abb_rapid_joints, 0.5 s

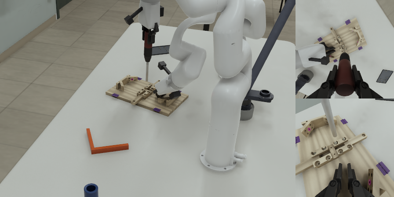R joints 63 25 6 122 -48 65 149, 335 -3 42, 48 -51 -71, -73 -69 0, 12. L joints 12 9 38 102 -6 71 95, 411 -49 268, 1 -1 -100, 69 -72 1, 34. Camera 65 1464 896, 19 -84 -51, -97 -24 4
T_ROB_R: MoveAbsJ [62.6,25.4,5.8,122.2,-47.6,64.9,148.7], vmax, fine, tool0;
T_ROB_R: g_MoveTo 11.5;
T_ROB_L: MoveAbsJ [12.4,9.0,37.5,101.6,-5.8,70.7,95.1], vmax, fine, tool0;
T_ROB_L: g_MoveTo 33.8;

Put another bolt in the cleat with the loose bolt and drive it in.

T_ROB_R: MoveAbsJ [62.5,25.8,5.7,122.6,-47.9,64.2,149.2], vmax, fine, tool0;
T_ROB_R: g_MoveTo 11.3;
T_ROB_L: MoveAbsJ [12.4,9.0,37.5,101.5,-5.8,70.9,95.1], vmax, fine, tool0;
T_ROB_L: g_MoveTo 0.0;
